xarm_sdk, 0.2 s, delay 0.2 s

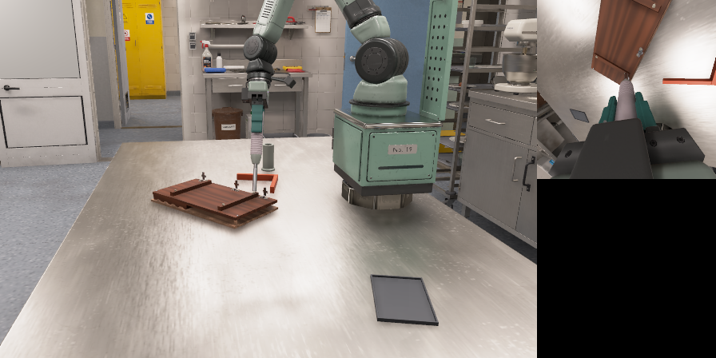R 335 -53 197, 9 39 -92, -21 -89 -40, 32. Camera 513 1210 443, -16 -94 -29, -99 16 0
arm.set_servo_cartesian([334.9, -53.2, 196.5, -156.6, -0.2, -13.3])
arm.set_gripper_position(286)

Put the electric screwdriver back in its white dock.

arm.set_servo_cartesian([335.1, -50.9, 203.9, -157.1, -0.2, -13.3])
arm.set_gripper_position(0)
